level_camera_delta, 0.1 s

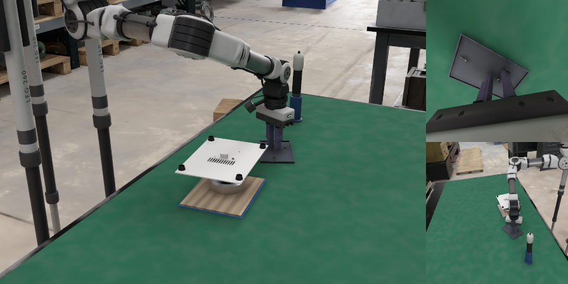R 174 652 1462, 0 100 0, -63 0 77, 20. Base. Camera 670, 0 40 92, 100 1 0

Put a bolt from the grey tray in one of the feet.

R500503500500500500497 B500500500
